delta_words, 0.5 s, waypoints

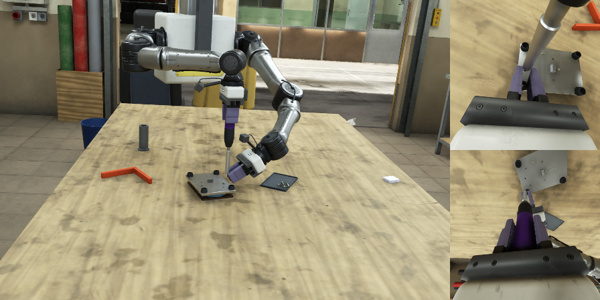R 38 361 1449, 1 100 0, -25 1 97, 32. L 56 557 1456, -79 54 -29, -35 0 94, 13. Base. Camera 633, 2 31 95, 100 -6 0

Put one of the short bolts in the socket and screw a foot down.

R left 26 near 11 ccw 32 close 32 L right 0 tipaway 0 B500500500
